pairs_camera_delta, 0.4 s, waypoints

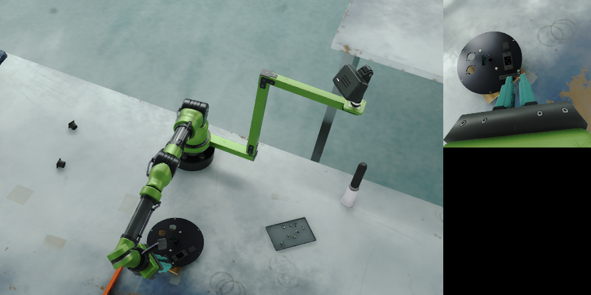R -175 357 1745, 46 27 84, 55 66 -51, 15. Camera 2383, 9 -66 -75

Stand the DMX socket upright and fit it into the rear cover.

position x=-70 y=-34 z=+16 rotation rx=-0.8 ry=+2.8 rz=+5.9 grip=+7
